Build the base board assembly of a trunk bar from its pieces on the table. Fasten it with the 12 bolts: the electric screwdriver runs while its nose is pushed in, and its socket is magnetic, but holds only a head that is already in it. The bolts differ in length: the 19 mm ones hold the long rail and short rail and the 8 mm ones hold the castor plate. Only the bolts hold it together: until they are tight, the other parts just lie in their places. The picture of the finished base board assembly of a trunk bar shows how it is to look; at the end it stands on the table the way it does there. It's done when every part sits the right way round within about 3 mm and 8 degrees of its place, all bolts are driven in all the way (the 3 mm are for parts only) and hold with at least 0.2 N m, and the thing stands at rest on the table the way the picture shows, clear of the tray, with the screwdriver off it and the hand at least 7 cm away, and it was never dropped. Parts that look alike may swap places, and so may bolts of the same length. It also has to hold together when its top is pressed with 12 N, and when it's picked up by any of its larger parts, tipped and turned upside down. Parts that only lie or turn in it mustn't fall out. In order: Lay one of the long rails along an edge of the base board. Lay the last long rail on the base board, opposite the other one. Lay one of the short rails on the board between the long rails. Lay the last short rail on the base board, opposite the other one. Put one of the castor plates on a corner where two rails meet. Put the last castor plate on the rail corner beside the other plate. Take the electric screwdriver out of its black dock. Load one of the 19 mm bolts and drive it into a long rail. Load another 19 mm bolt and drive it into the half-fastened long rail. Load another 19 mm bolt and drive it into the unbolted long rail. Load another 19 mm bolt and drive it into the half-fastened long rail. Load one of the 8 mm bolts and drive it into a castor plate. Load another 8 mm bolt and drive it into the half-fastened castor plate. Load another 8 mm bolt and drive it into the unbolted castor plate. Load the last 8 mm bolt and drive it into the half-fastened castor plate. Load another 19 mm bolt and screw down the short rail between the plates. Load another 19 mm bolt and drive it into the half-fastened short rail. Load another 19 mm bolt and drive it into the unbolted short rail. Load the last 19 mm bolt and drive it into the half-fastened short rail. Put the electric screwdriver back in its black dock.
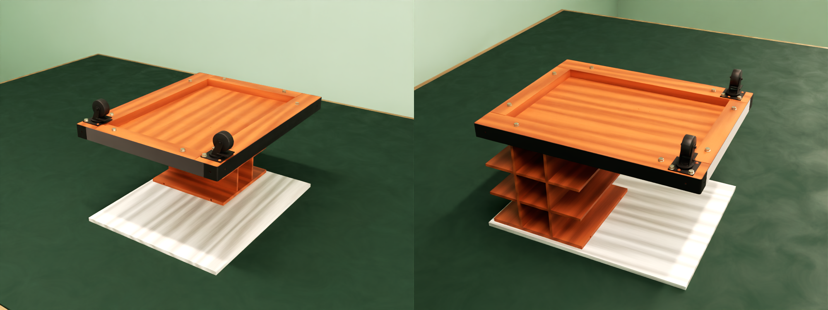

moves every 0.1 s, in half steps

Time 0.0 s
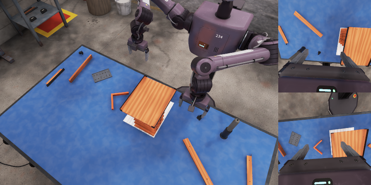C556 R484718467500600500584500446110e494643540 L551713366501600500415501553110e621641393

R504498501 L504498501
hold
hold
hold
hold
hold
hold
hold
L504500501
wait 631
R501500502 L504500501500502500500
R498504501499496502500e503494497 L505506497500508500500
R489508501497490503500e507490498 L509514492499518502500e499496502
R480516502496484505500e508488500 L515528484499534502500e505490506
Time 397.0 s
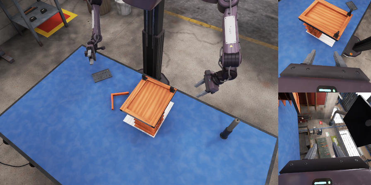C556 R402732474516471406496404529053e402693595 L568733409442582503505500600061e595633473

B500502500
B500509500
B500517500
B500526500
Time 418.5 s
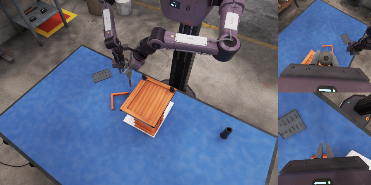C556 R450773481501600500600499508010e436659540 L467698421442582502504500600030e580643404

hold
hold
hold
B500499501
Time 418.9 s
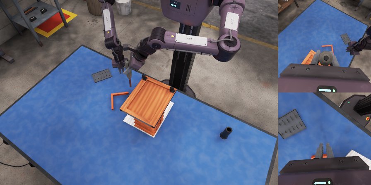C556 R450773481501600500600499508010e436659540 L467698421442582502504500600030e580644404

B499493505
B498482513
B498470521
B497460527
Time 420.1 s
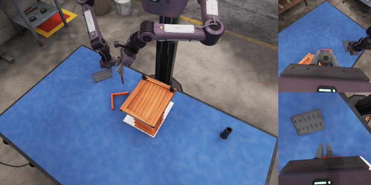C556 R428773481501600500597499526010e404659537 L456698425443582492486500599030e571644429

B494480515
B492467523
B490458528
B488453531
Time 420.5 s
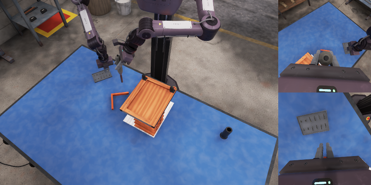C556 R421773483500600500594500533010e394659537 L452698429443582488479500598030e566643439

B488453532
B490457530
B492465525
B494476518
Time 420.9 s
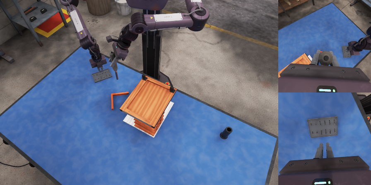C556 R410773485501600500591499541010e379659536 L446698434445582483471500596030e560644454

B497489509
hold
hold
hold
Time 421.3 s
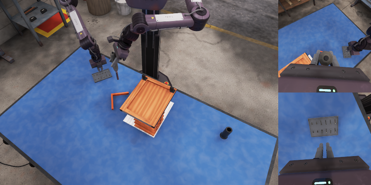C556 R411773484500600500591500542010e377659535 L447698433445582483470500595030e559644456

hold
hold
hold
hold
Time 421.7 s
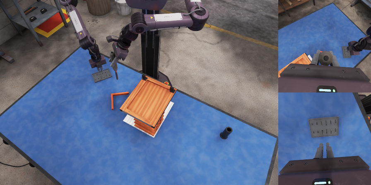C556 R410773485501600500591500541010e377659536 L446698434445582483470500595030e558644456

hold
hold
hold
R501498502
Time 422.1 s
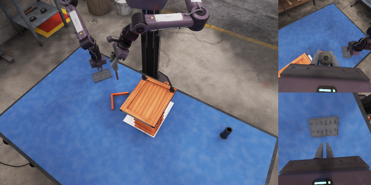C556 R410773484500600500591500542010e377659536 L447698433445582483470500595030e559644456

hold
hold
hold
hold
hold
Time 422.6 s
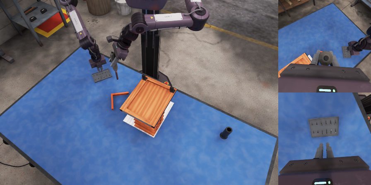C556 R410773485500600500591500541010e377659536 L446698434445582483470500595030e559644456

hold
hold
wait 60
R501500502
R498506508500502500500
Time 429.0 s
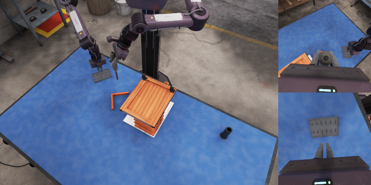C556 R410774485500600500591500541010e377659536 L446698434445582483470500595030e559644456

R493516515500506500500
R485534516500510500500
R481550515499512502500
R486556511
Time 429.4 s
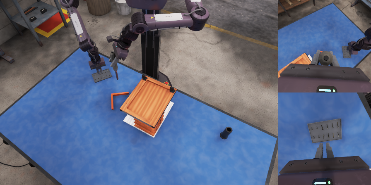C556 R406783488500600500594500535010e378662537 L446698434445582483470500595030e559644456

R494554507500504500500
R499544504
R501534502
R502520501
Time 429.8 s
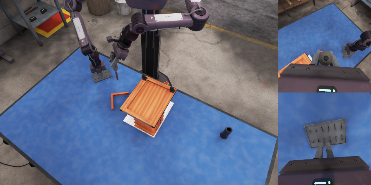C556 R405792488500600501594500534010e381667535 L446698433445582483470500595030e559644456

R502508501
R501502502
hold
hold
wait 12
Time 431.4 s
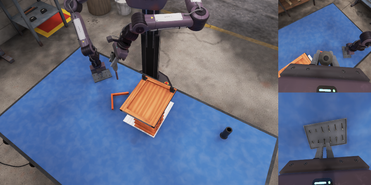C556 R405793488500600500594500534010e382668534 L446698434445582483470500595030e559644456

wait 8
R501502502
R501512502
R501520502
R502522501
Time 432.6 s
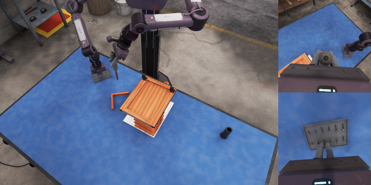C556 R405796488500600500594500534010e383670534 L446698434445582483470500595030e559644456

R502518501
R501510502
R504504501
R504502501
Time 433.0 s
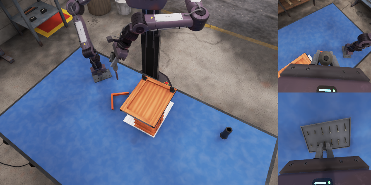C556 R405799488500600500594500534010e385672533 L446698434445582483470500595030e559644456

hold
hold
hold
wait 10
R504500501498500499497
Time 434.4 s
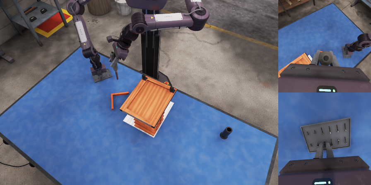C556 R405799488500600500594500534010e385672533 L446698434445582483470500595030e559644456

hold
R504500501500500500500
hold
R503500503500500500497
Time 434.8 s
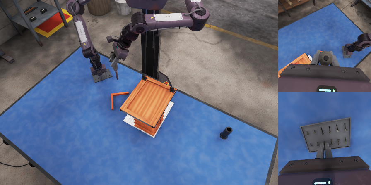C556 R405799488500600500594500534002e385672533 L446698434445582483470500595030e559644456

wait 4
R501498502500500500507
R501492502
R501482502
R502476501
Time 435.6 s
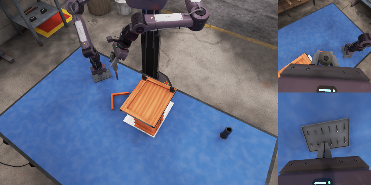C556 R405797488500600500594500534002e384671534 L446698433445582483470500595030e559644456

R504474501e491486495
R501476502
hold
hold
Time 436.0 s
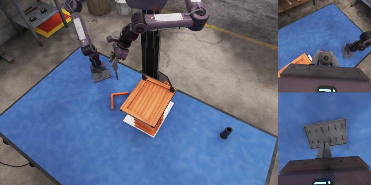C556 R405793488500600500594500534002e381668534 L446698434445582483470500595030e559644456

R502498501
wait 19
R501496502
R501488502 L503500505
R502474501 L502504507
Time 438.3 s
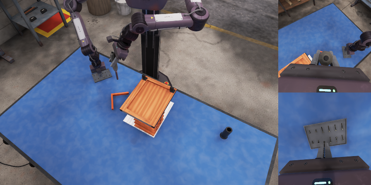C556 R405792488500600500594500534002e381667534 L446698434445582483470500595030e559644456

R505456497496492499500 L501514504
R508444494492482498500 L498520499
R517448484489466497500 L498524499
R525458474483450495500 L500522500
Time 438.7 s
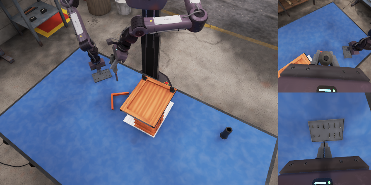C556 R407782486502600495588501547002e377661538 L445703434445582483470500595030e558646457

R530464469479442494500 L502520501
R532466470479440494500 L504520501
R532466470476440495500e492480500 L503520503
R532468470476440495500 L503516503
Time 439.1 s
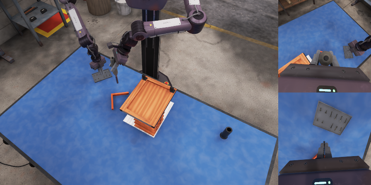C556 R413774479512598482559508580002e374656540 L445708433445582483470500595030e558649457

R530468469473440498500 L505510504
R530470471471442500500 L504504501
R531470472468444503500 L504500501
R532472470467444505500 L503500503
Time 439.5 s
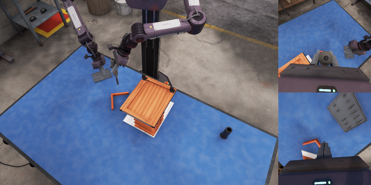C556 R419768472523592469519527594002e373653542 L445710433445582483470500595030e558650457

R533474468465446506500
R532474470462448507500
R531476472460448509500
R530476471459450511500
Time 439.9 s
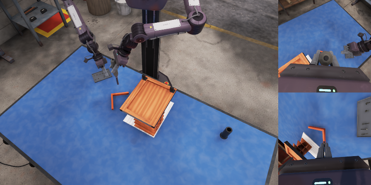C556 R426763465534583456480552583002e373653543 L445711433445582483470500595030e558650457

R528478471458454515500e503502490
R528482471455458518500
R528484471450460520500
R527486473450464520500
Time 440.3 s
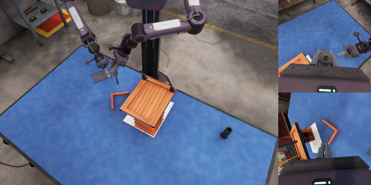C556 R431759459540572444452569555002e373655541 L445711433445582483470500595030e558650458

R527486473449466522500
R527486473449468524500
R525488472448470526500
R526490475448474528500e523532473
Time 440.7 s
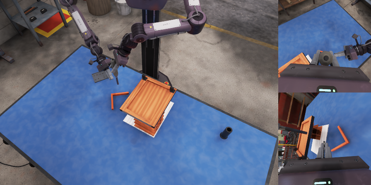C556 R437756451546553429428570506002e376660539 L445711433445582483470500595030e558650458

R525492474447478532500
R524494476446484534500
R523496478446488534500
R523496478446490534500
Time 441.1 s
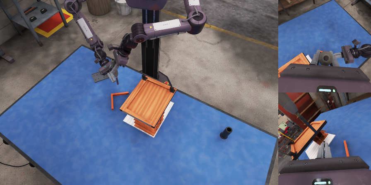C556 R442755445546533418415545471002e383669534 L445711433445582483470500595030e558650458

R523494478446490534500
R523494478446490534500
R522496475456492528500
R523498473469494520500
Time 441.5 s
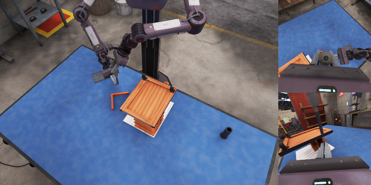C556 R447755440547512412412509454002e394681530 L445711433445582483470500595030e558650458

R521498473482498511500
R518498476
R511498484
R506498493
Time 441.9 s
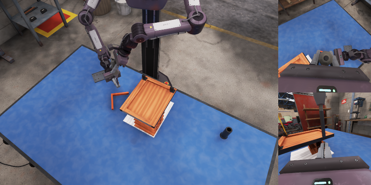C556 R450755435547507412412500453002e400685527 L445711433445582483470500595030e558650458

R504498499
hold
hold
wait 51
L503504503
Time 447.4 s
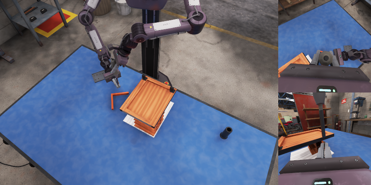C556 R450755434547507412412501453002e400685527 L445711433445582483470500595030e558650458

L503512503
L505514504
L503508503
L503504503
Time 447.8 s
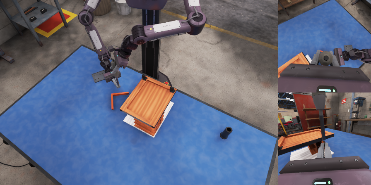C556 R450755434547507412412501453002e400685527 L445714433445582483470500595030e558651458

L503502503
hold
L503500503
L503500503
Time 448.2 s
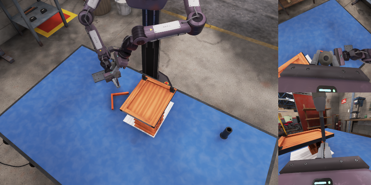C556 R450755434547507412412501453002e400685527 L445714433445582483470500595030e558652458

hold
L503498503
hold
L504498501
hold
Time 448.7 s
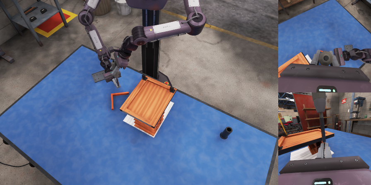C556 R450755434547507412412501453002e400685527 L446715433445582483470500595030e558652458

hold
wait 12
L501498502
L501502502
L503506503
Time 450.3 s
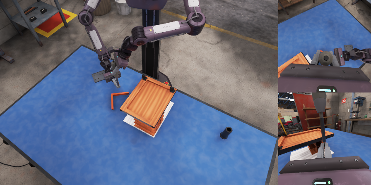C556 R450755434547508412412501453002e400685527 L445715433445582483470500595030e557652458

L503508503
L503508503
R502492501498500499507 L503508503
L503508503
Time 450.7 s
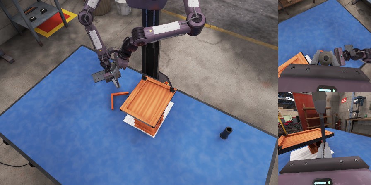C556 R450756434547508412412501453003e400684527 L445716433445582483470500595030e557652458

L503508503
R504492501
hold
hold
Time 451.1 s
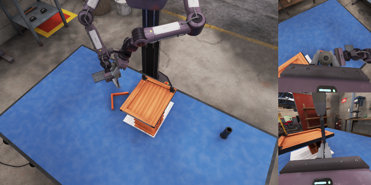C556 R450755434547508412412501453002e400684527 L445717433445582483470500595029e558653458

L503504503
hold
hold
L503502503
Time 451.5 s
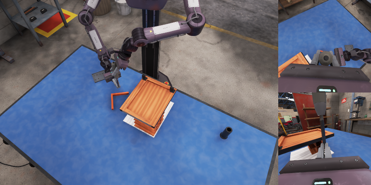C556 R450755434547508412412501453002e400684527 L445717433445582483470500595029e558653458

L503500503
L503498503
L503496505
L503496505
